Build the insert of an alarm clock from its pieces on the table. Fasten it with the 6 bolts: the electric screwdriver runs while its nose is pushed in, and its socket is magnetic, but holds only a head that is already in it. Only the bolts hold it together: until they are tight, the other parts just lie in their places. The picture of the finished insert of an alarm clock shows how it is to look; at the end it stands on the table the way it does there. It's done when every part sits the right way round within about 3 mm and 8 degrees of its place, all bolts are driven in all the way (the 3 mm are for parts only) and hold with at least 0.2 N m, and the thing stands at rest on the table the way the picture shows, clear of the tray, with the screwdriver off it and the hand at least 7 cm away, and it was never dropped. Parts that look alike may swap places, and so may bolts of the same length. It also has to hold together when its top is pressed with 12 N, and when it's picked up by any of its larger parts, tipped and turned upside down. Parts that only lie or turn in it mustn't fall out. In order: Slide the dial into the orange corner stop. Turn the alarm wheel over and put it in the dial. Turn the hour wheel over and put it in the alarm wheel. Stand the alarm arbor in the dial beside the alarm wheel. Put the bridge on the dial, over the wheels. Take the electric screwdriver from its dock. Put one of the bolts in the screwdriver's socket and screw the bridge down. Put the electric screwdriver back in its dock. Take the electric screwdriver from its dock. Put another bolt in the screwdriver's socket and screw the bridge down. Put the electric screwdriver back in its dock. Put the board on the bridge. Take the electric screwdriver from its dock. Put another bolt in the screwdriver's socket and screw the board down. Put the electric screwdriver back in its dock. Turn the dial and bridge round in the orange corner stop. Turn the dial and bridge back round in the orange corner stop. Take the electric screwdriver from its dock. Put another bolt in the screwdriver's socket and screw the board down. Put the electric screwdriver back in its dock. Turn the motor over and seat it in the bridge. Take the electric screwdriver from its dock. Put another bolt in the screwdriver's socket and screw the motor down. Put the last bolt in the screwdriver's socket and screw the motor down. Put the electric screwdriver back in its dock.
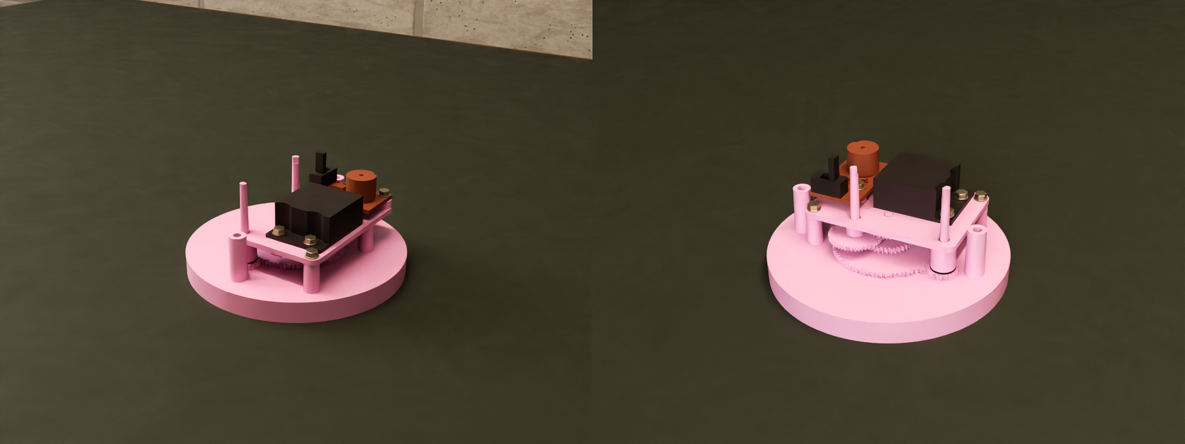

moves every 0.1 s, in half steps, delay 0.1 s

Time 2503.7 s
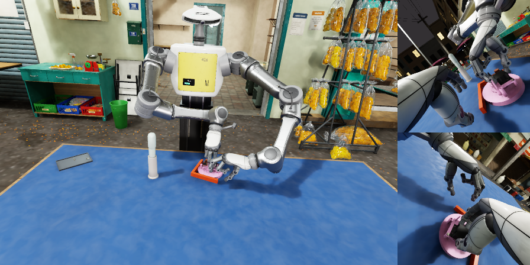C526 R523642475502600501470501405029t515527634i526572635m506572635r489546562e443578490 L527638445453587510586549482060t512487634i526411636m507412636r489457571e608567498

Rt503508498
Rt503508499
Rt503507499
Rt503507499
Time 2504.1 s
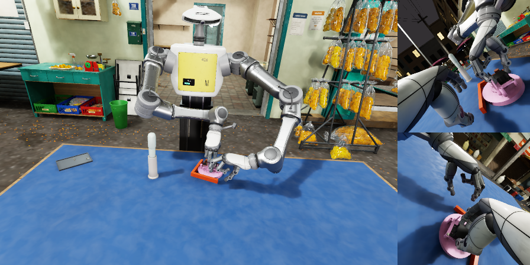C526 R523642475502600501470501405029t515527634i526572635m506572635r489546562e443578490 L527638445453587510586549482060t512487634i526411636m507412636r489457571e608567498

Rt503508498
Rt503508498
Rt503508499
Rt503507499
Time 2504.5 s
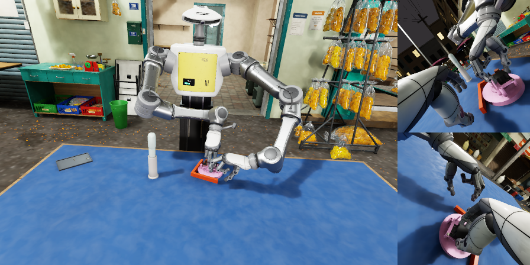C526 R523642475502600501470501405029t515527634i526572635m506572635r489546562e443578490 L527638445453587510586549482060t512487634i526411636m507412636r489457571e608567498

Rt503507499
Rt503508498
Rt503508498
Rt503508498
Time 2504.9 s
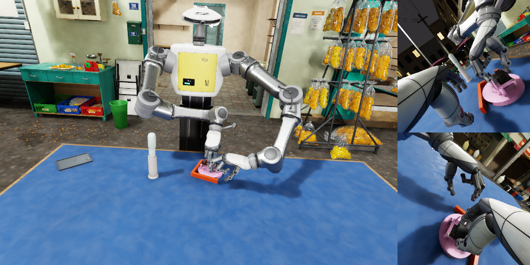C526 R523642475502600501470501405029t515527634i526572635m506572635r489546562e443578490 L527638445453587510586549482060t512487634i526411636m507412636r489457571e608567498

Rt503507499
Rt503507499m500495498
Rt503507499
Rt503508499
